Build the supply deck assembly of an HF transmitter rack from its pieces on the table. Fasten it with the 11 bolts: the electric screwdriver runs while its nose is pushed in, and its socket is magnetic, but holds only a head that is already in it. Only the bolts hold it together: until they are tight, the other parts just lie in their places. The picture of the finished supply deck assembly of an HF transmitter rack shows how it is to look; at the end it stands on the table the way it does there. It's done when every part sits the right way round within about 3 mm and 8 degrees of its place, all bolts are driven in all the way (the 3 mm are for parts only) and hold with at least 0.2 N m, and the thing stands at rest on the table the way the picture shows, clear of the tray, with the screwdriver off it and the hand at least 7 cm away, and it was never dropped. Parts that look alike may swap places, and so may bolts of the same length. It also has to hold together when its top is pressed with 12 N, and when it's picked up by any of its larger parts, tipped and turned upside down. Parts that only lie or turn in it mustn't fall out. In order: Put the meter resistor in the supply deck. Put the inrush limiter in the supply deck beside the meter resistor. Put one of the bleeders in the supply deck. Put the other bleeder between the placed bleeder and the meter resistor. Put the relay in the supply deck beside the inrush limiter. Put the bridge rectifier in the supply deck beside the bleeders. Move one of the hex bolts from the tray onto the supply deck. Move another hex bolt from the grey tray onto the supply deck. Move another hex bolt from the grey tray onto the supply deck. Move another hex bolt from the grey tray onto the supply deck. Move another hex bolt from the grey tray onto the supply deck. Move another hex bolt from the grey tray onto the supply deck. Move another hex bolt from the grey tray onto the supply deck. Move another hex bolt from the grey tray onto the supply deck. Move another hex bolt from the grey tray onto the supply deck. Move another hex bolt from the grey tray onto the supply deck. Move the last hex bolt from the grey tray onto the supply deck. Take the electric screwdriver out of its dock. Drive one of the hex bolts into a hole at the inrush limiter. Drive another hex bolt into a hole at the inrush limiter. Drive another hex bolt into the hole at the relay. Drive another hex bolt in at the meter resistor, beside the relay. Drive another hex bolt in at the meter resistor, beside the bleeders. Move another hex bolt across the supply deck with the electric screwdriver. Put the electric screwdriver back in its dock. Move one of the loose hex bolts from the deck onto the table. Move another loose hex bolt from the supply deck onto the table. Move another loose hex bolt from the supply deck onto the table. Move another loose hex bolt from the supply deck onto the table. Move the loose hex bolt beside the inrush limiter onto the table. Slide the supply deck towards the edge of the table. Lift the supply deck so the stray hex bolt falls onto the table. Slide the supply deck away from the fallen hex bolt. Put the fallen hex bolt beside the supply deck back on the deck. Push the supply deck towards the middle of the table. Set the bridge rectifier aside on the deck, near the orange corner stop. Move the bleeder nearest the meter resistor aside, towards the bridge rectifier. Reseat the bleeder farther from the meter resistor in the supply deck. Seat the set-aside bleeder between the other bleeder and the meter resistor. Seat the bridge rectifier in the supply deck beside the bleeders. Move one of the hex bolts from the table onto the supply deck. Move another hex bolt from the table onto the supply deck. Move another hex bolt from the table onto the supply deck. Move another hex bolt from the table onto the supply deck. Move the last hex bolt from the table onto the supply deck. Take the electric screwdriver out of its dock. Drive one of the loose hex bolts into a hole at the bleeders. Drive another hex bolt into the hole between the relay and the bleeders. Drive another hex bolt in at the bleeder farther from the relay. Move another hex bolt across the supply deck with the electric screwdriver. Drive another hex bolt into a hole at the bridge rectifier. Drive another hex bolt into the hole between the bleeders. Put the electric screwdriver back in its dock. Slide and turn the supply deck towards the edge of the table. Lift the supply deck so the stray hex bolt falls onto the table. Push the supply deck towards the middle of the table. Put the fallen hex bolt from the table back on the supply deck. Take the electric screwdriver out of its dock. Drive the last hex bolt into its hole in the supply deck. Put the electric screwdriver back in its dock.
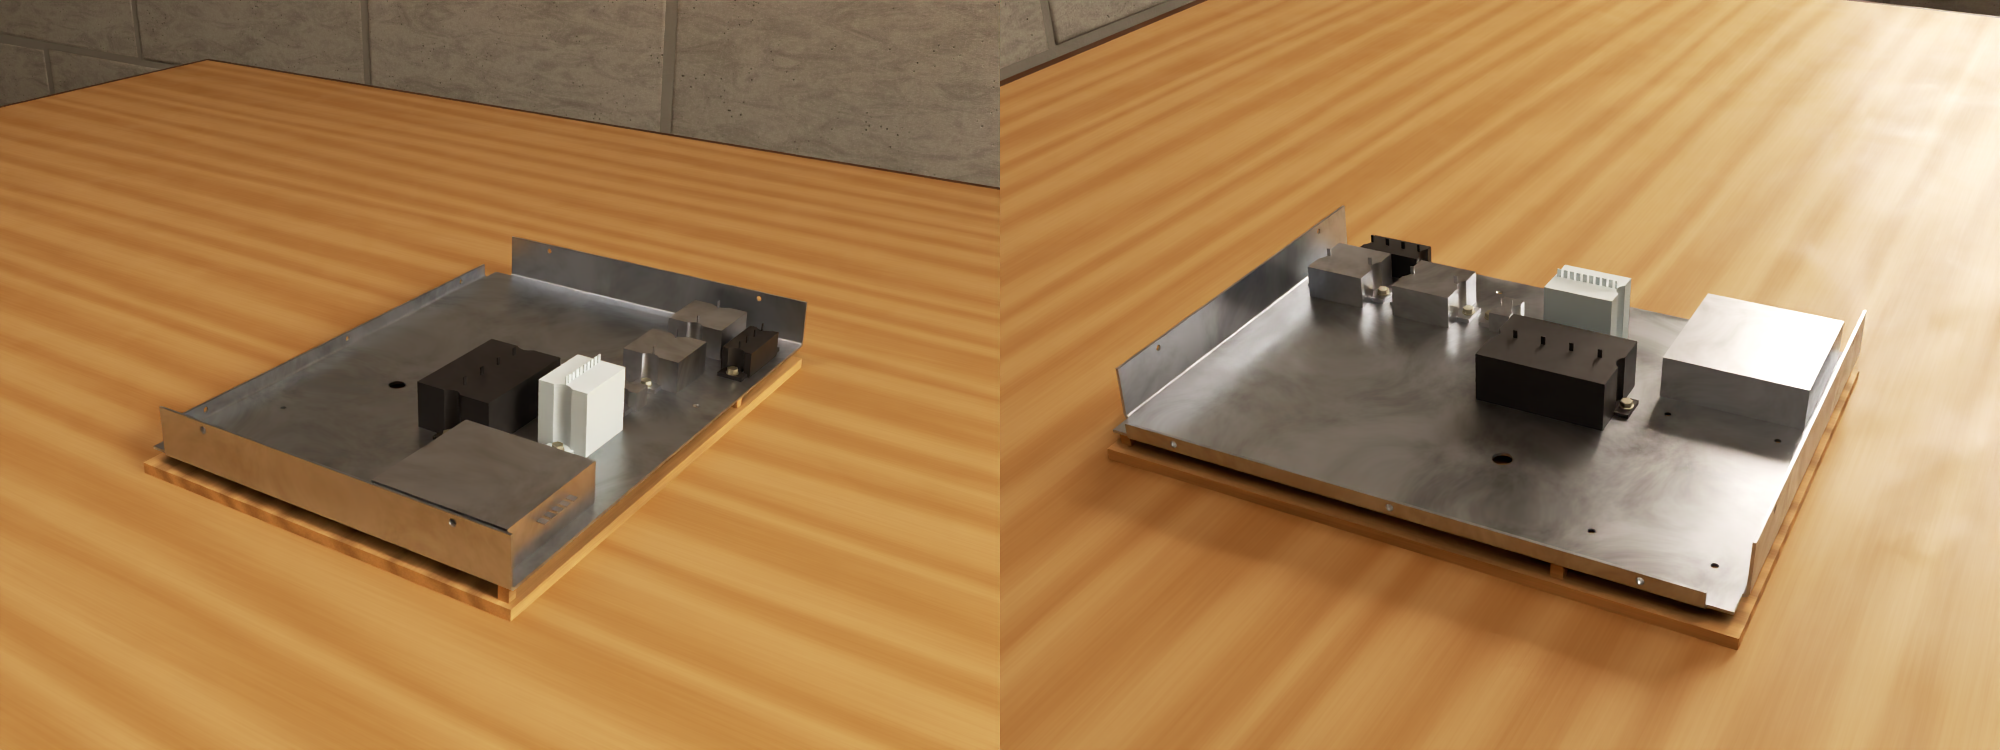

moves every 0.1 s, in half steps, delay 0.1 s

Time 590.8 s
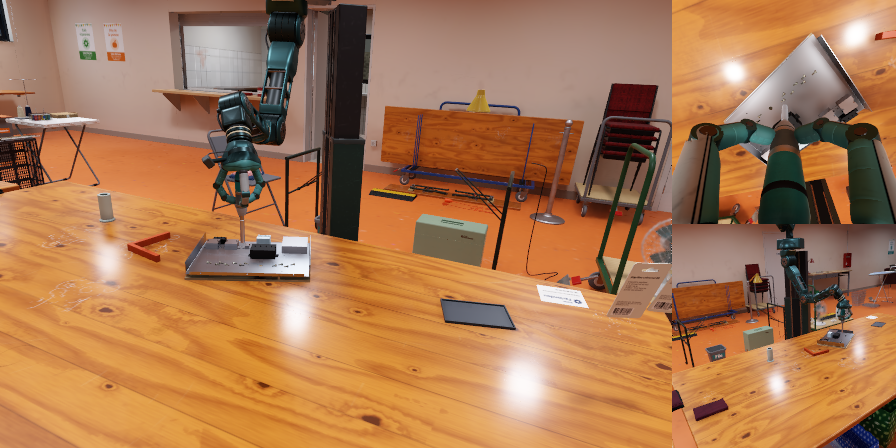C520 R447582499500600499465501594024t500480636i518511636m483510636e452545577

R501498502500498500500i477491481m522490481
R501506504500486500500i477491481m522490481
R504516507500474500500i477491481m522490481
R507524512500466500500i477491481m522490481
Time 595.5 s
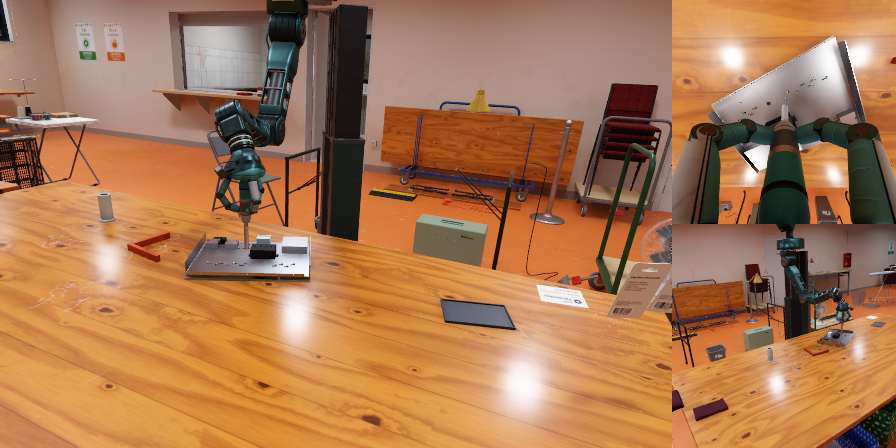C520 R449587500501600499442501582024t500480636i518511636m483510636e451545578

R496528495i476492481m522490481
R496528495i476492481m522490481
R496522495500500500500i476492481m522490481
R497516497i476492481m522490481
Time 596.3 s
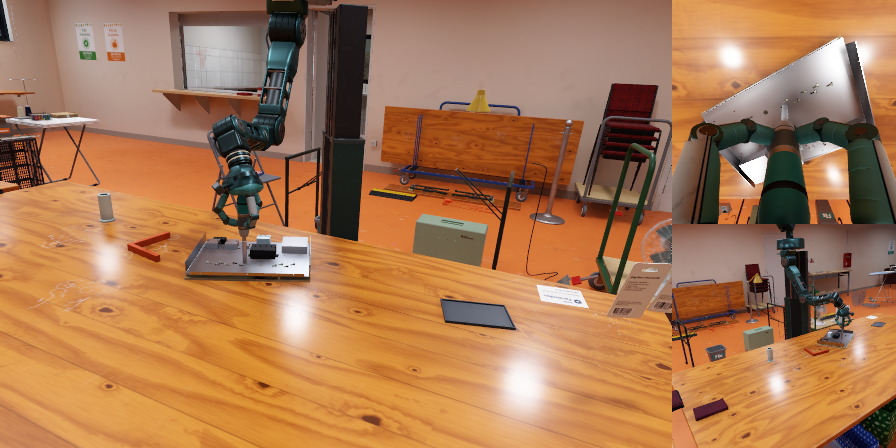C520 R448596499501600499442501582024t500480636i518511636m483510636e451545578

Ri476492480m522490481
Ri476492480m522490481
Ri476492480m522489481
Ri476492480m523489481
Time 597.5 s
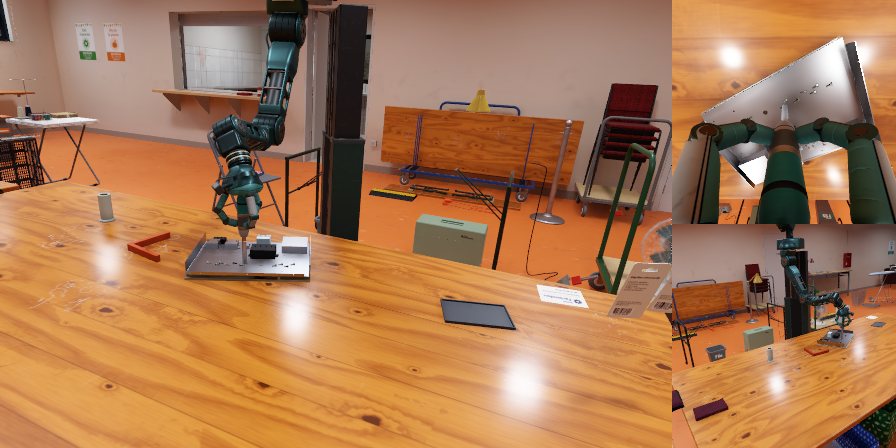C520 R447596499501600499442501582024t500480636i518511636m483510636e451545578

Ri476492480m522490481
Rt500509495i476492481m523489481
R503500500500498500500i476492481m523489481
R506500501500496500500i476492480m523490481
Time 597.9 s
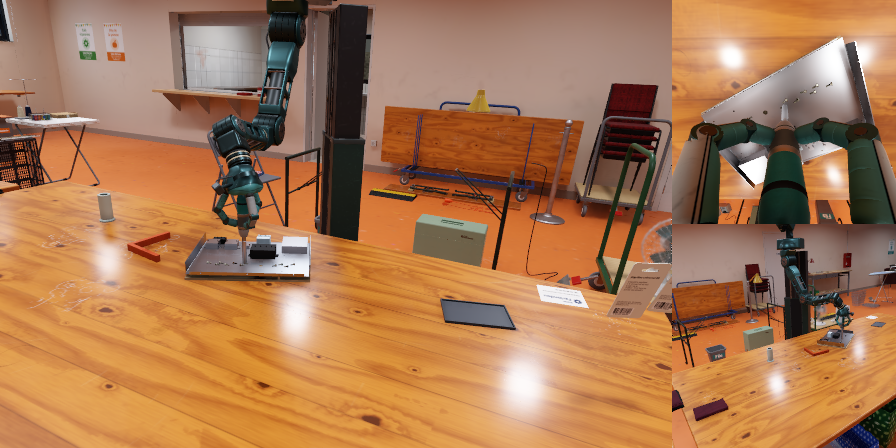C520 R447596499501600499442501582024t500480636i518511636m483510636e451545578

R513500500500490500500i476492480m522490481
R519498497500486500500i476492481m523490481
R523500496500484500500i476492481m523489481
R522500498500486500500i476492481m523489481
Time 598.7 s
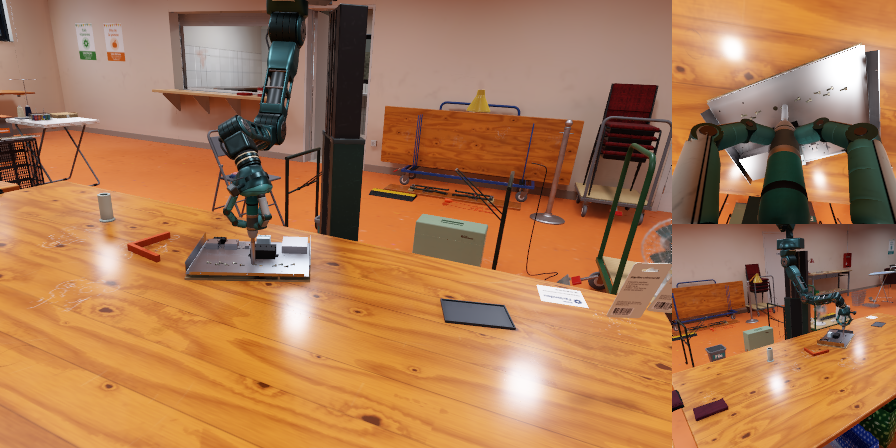C520 R454596498501600500431501573024t500480636i518511636m483510636e453544576

Ri476492480m522490481
Ri476492481m522490482
Ri476492481m523490481
Ri476492481m523489481
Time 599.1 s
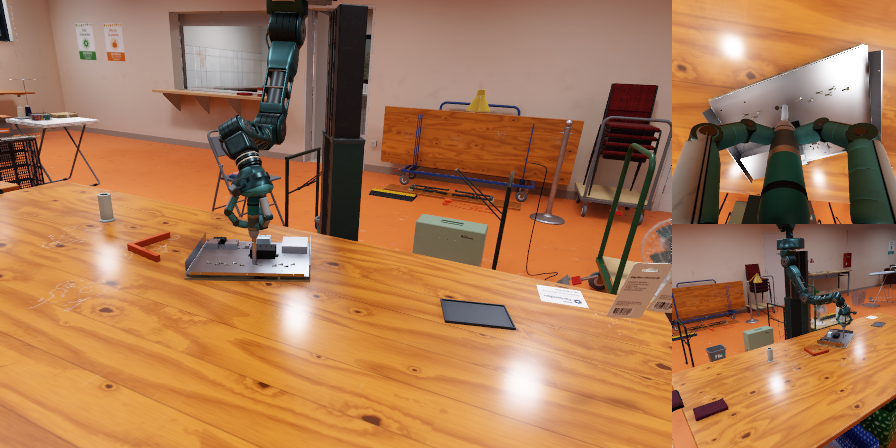C520 R454596498501600500431501572024t500480636i518511636m483510636e453544576

Ri476492481m523489481
Ri476492480m522490481
R501498502i476492481m522490482
Ri476492480m523490481
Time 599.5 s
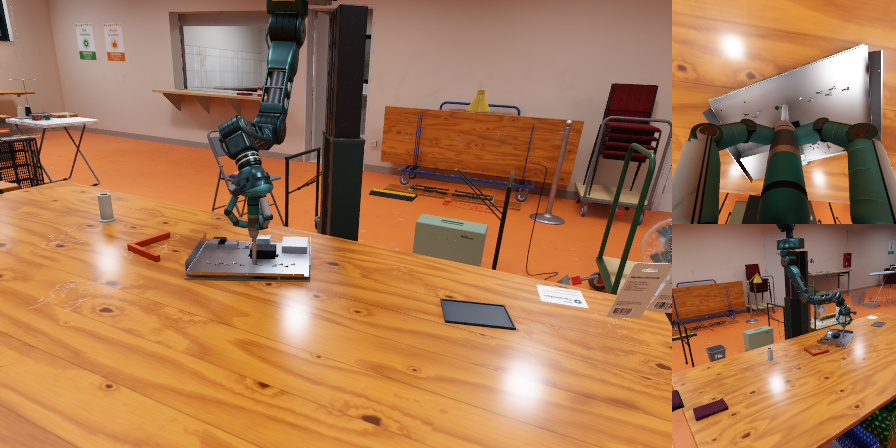C520 R454596498501600500431501572024t500480636i519511636m483510636e453544576

R501496502i476492481m523489481
R500496500i476492481m523489481
Ri476492480m523490481
Ri476492480m523490481
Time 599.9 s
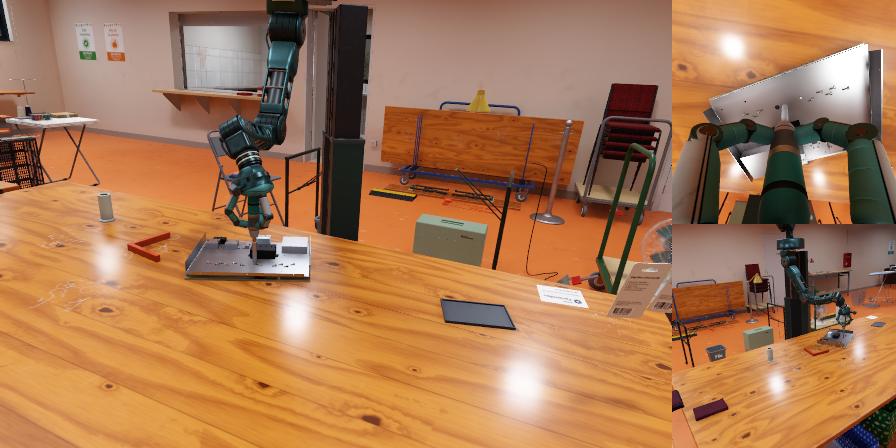C520 R454596498501600500431501572024t500480636i518511636m483510636e453544576

Ri476492480m523490481
Ri476492481m523490481
Ri476492481m523490481
Ri476492481m523490481
Ri476492481m523490481
Ri476492481m523490481
Ri476492481m523490481
Ri476492481m523490481
Ri476492481m523490481
Ri476492481m523490481
Ri476492481m523490481
R503498500500500503500i476492481m523490481
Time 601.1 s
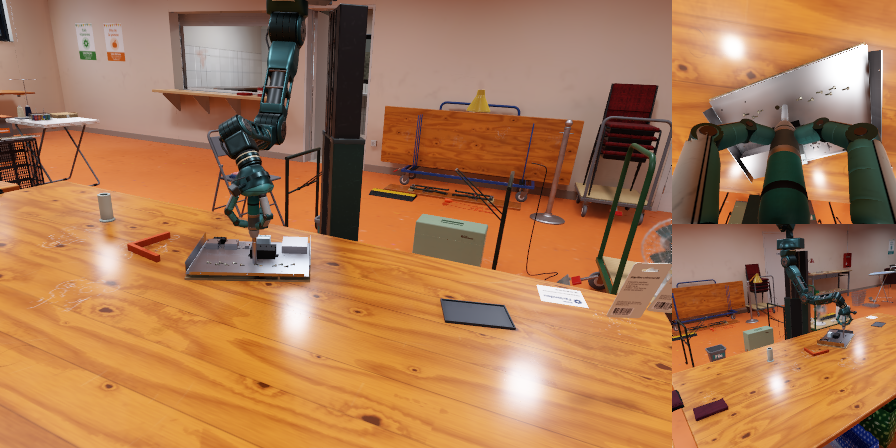C520 R454596498501600500431501572024t500480636i518511636m483510636e453544576

R507498499499500506500i476492481m523490481
R511500501499500506500i476492481m523490481
R513500500498500507500i476492481m523490481
R514500501499500508500i476492481m523489481
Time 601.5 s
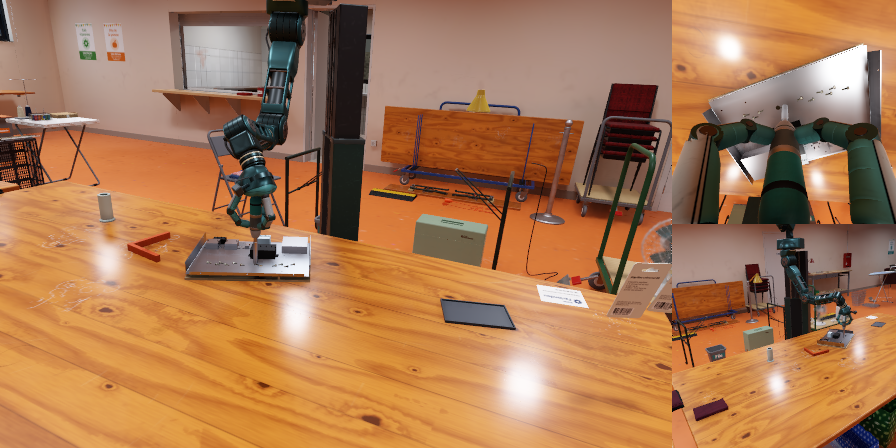C520 R456596498498600500431499572024t500480636i518511636m483510636e454544576

R514500501499500508500i476492481m523489481
R514500501500500510500i476492481m523490481
R514500501499500511500i476492480m522490481
R516500500499500511500i476492481m523490481
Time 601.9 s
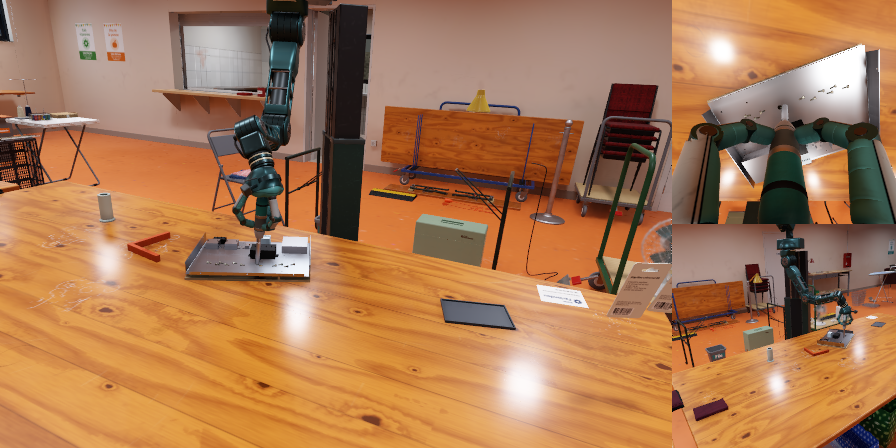C520 R458596498491600499431494572024t500480636i518511636m483510636e456545577

R514498501499500511500i476492481m523489481
R513498500499500511500i476492481m523489481
R513500500499500508500i476492481m523490481
R511502501499500508500i476492480m523490481
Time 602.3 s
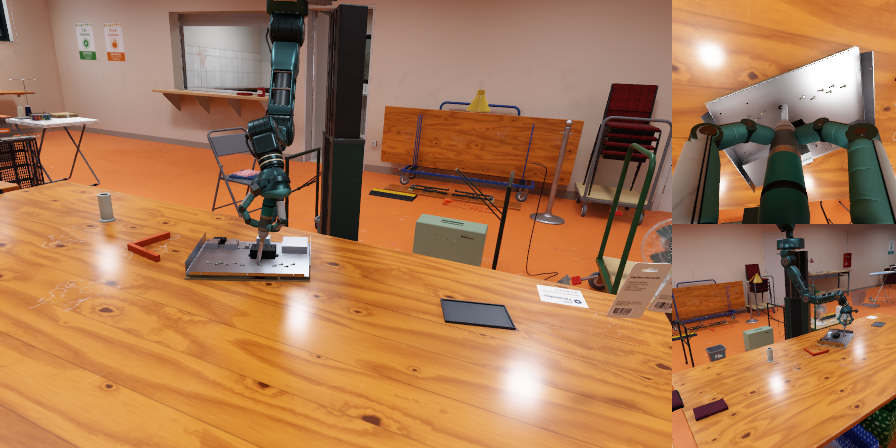C520 R461596498483598499432489572024t500480636i518511636m483510636e459545577

R510502502499500508500i476492480m523490481
R510500502499500508500i476492481m523490481
R508500501501500507500i476492481m523490481
R507500499499500506500i476492481m523490481
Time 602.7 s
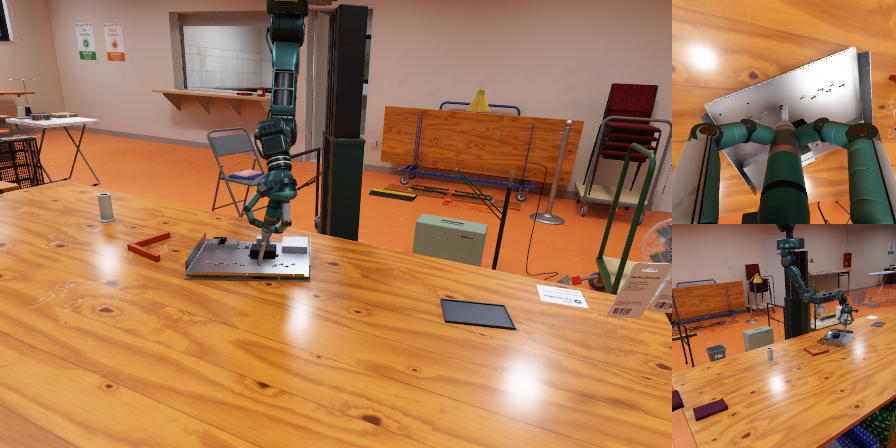C520 R463597498477597498433485573024t500480636i518511636m483510636e462546578

R506498501i476492481m523490481
Ri476492481m523490481
Ri476492481m523490481
R503498500i476492481m523490481
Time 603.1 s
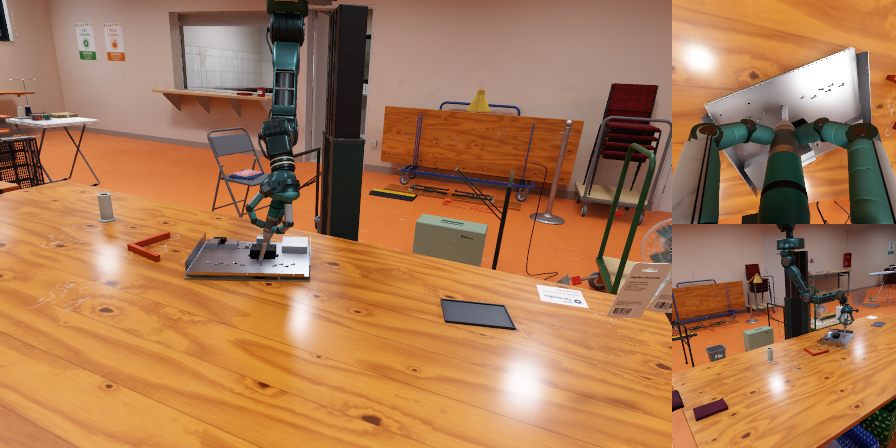C520 R464597498475597498433484573024t500480636i518511636m483510636e463546578

Ri476492481m523490481
R504496502i476492481m523490481
R507496502i476492481m523490481
R510498502i476492481m523490481
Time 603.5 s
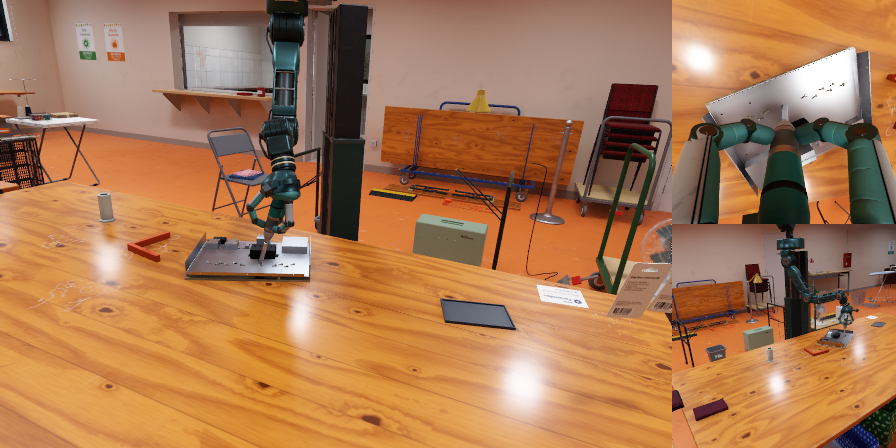C520 R464597498475597498433484573024t500480636i518511636m483510636e463546578

R511498501i476492481m523490481
R511500501i476492481m523490481
R510502500i476492481m523490481
R507504502i476492481m523490481
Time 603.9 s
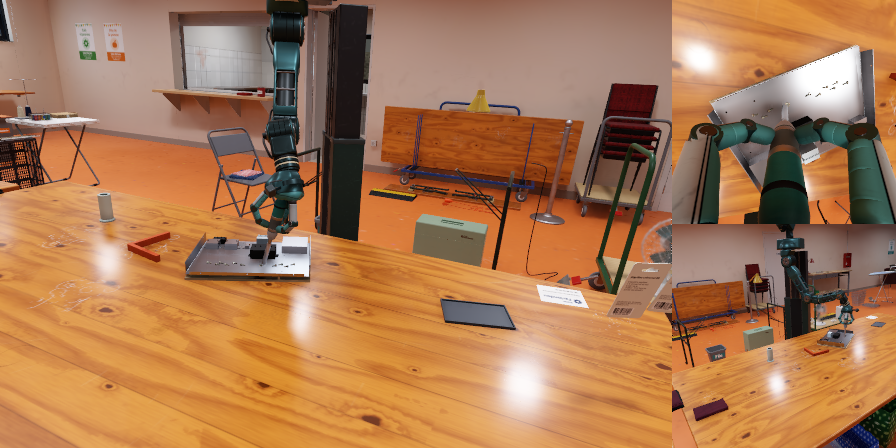C520 R467597499475597498433484573024t500480636i518511636m483510636e464546578

R504504502i476492481m523490481
R501504502i476492481m523490481
R500502500i476492481m523490481
R500502500i476492480m523490481
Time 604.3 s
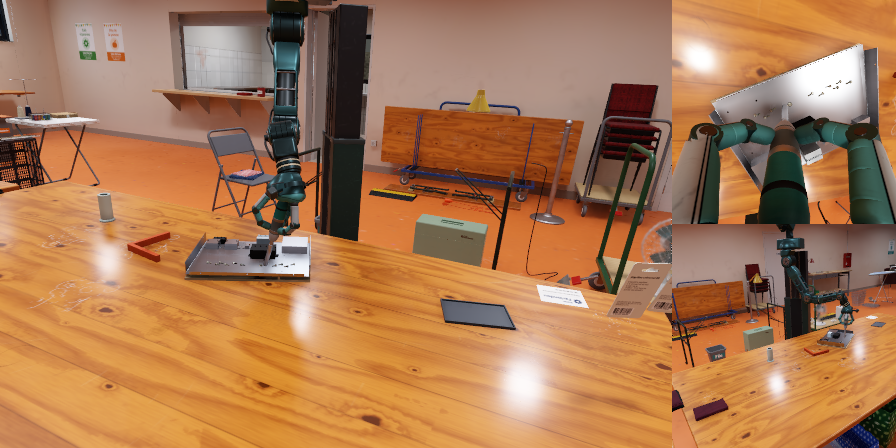C520 R468598499475597498433484573024t500480636i518511636m483510636e464546578

Ri476492480m523490481
Ri476492481m522490482
Ri476492481m522490482
Ri476493481m523490482
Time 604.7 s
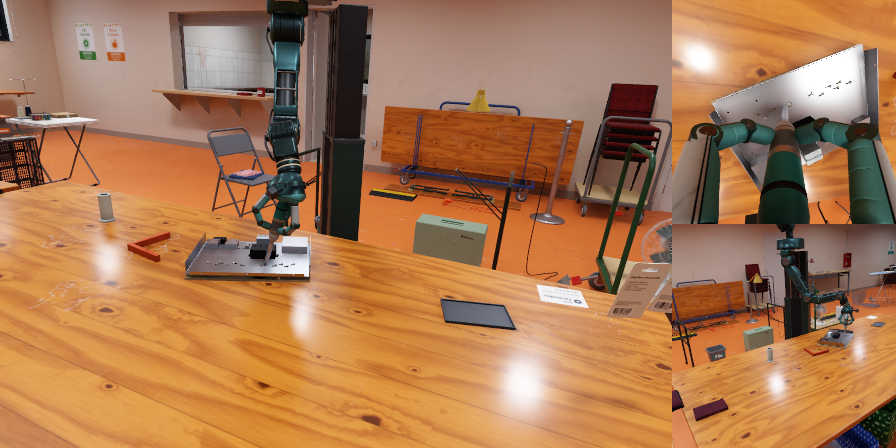C520 R468598499475597498433484573024t500480636i518511636m483510636e464546578

Ri476493481m523489481
Ri476493480m523490481
Ri476493481m522490482
Ri476493481m522490482
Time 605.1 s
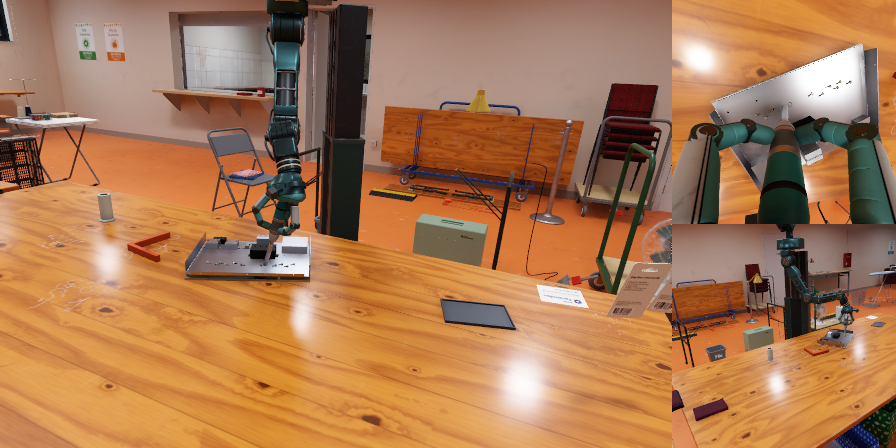C520 R468598499475597498433484573024t500480636i519511636m483510636e464546578

Ri476493481m522490482
R498500501i476493481m523490481
R497498503i476493481m523490481
R496496501i476493481m523490481
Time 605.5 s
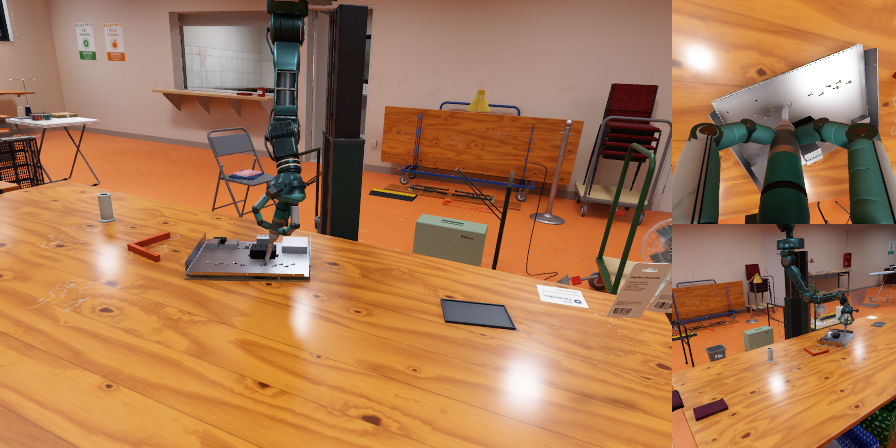C520 R467598499475597498433484573024t500480636i518511636m483510636e464546578

R494496499i476493481m522490482
R493496498i476493481m522490482
R493496498i476493481m523490481
R493498498i476493481m523489481
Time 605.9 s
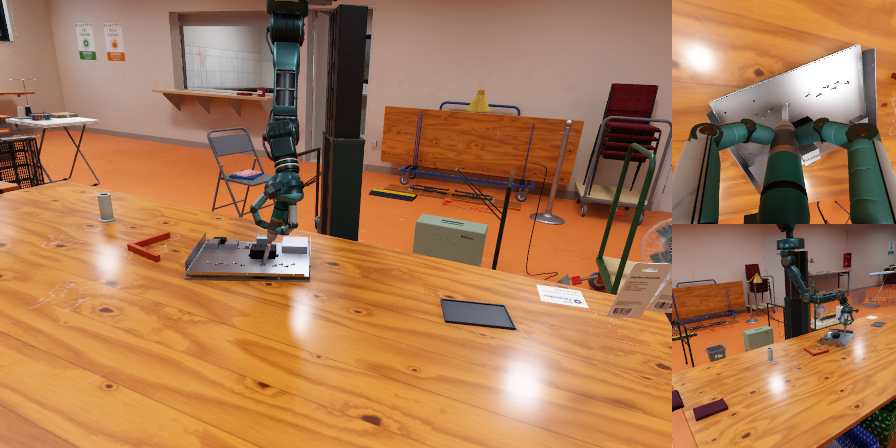C520 R466598499475597498433484573024t500480636i518511636m483510636e464546578

R494500499i476493481m523490481
R494500499i476493481m522490482
Ri476493481m522490482
R496500501i476493481m522490481
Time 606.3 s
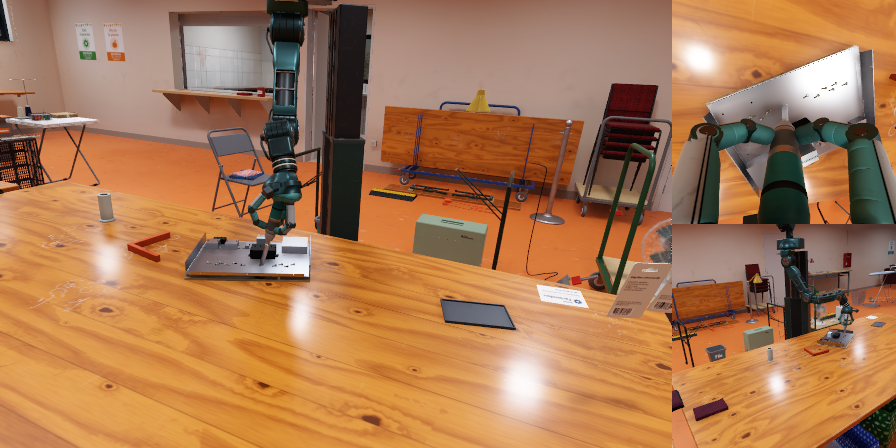C520 R465598499475597498433484573024t500480636i518511636m483510636e463546578

R496500501i476493481m523490481
R496500501i476493481m523490481
R496500501i476493481m522490482
R494500499i476493481m522490482
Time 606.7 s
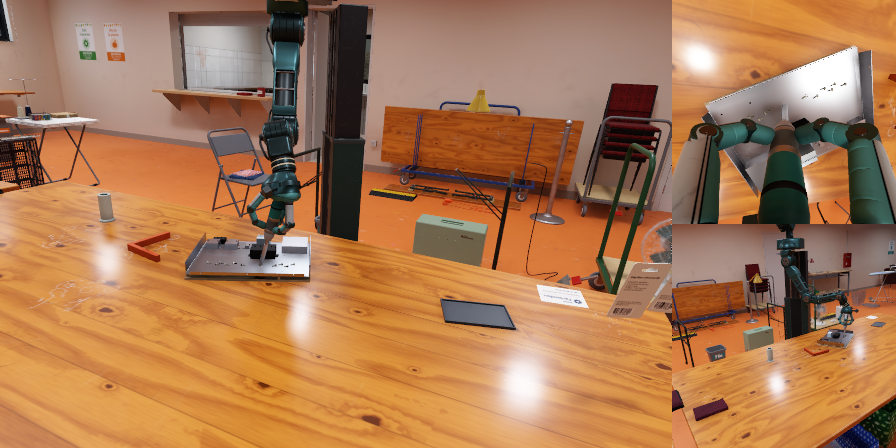C520 R464598499475597498433484573024t500480636i518511636m483510636e463546578

R494500499503496500500i476493481m523490481
R497500500508476501500i476493481m523490481
R497500500511454501500i476493481m522490481
R497500500516442500500i476493481m522490481
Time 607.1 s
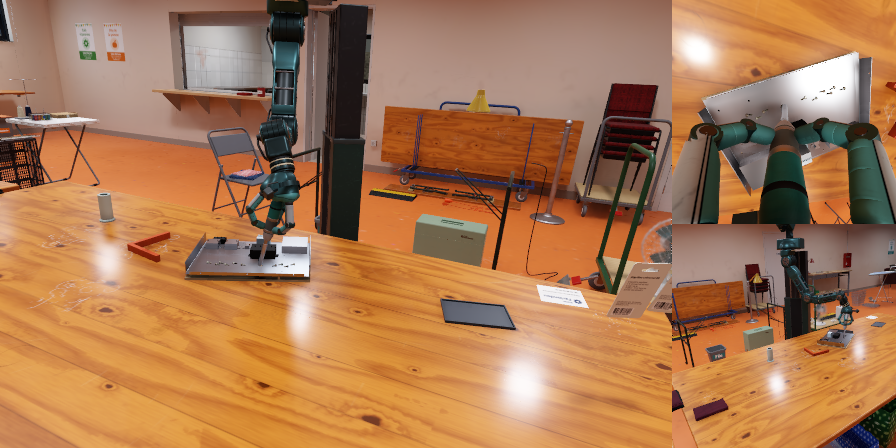C520 R464598499475597499425482564024t500480636i518511636m483510636e462545577

R498500501514448501500i476493481m522490482
R497500500503488500500i476493481m523490481
R497500500492532499500i476493481m522490481
R497500500486556499500i476493481m522490482
